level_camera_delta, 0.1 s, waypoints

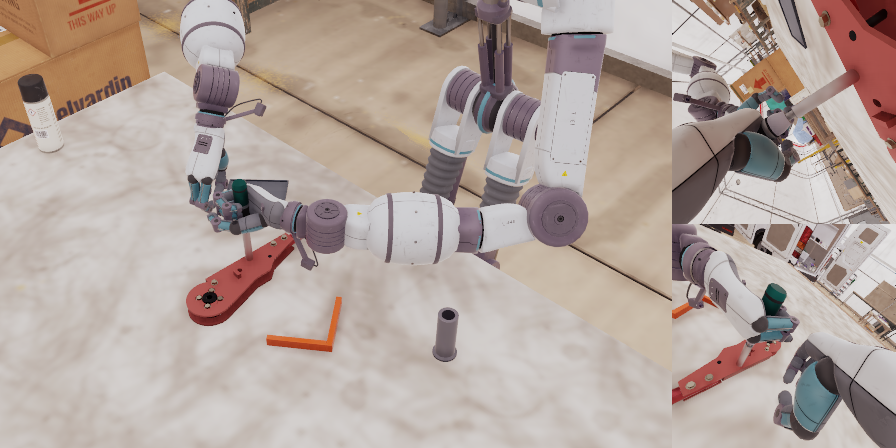R -294 1086 1306, 0 100 0, -34 0 -94, 5, tips 24 40 133, 27 76 135, 9 55 93. L -291 1025 1191, -96 -3 -29, 29 6 -96, 0, tips 47 -77 128, 30 -52 80, 7 -50 80. Base. Camera 1970, -2 66 75, 100 3 0

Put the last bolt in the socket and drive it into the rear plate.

R500500500500500500499t500500500i500500500m500500500 L500501501499501501500t499497498i501493493m500499498 B500500500
